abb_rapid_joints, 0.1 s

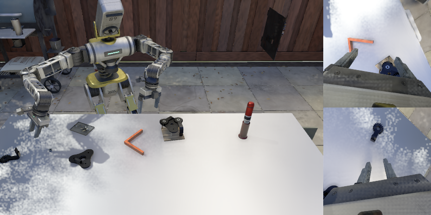R joints 86 68 -82 77 -116 106 75, 438 -552 879, -14 -41 -90, -92 -28 28, 35. L joints 92 7 -81 54 -88 90 -120, 562 5 904, 3 -18 -98, -21 96 -19, 105. Torso joints 298. Base. Camera 1546 -490 1685, -70 41 -58, 50 86 1
T_ROB_R: MoveAbsJ [86.2,67.8,-81.7,76.8,-115.8,105.7,75.0], vmax, fine, tool0;
T_ROB_R: g_MoveTo 35.5;
T_ROB_L: MoveAbsJ [92.2,6.6,-81.0,53.8,-87.7,89.6,-120.4], vmax, fine, tool0;
T_ROB_L: g_MoveTo 105.4;
Set_torso [298.1];
Set_base [0.0,0.0,0.0];

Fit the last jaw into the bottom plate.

T_ROB_R: MoveAbsJ [85.3,67.0,-81.6,67.6,-121.5,102.0,82.2], vmax, fine, tool0;
